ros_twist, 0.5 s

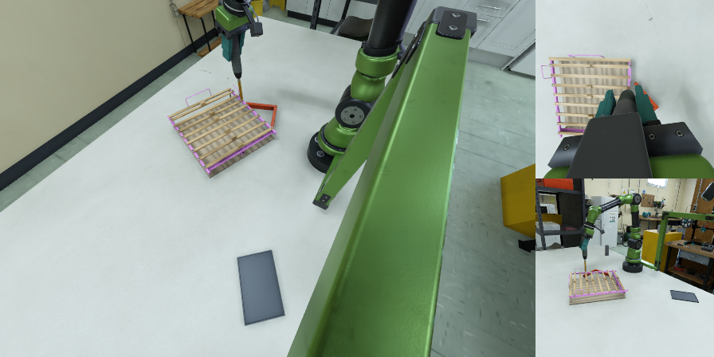R 410 -40 222, 33 -6 -94, -20 -98 -1, 35. Camera 12 444 528, 23 -41 -88, -87 -49 0

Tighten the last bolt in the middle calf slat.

twist: {linear: {x: 0.001, y: -0.002, z: -0.013}, angular: {x: 0.00, y: 0.00, z: 0.00}}
gripper: {position: 0.001}
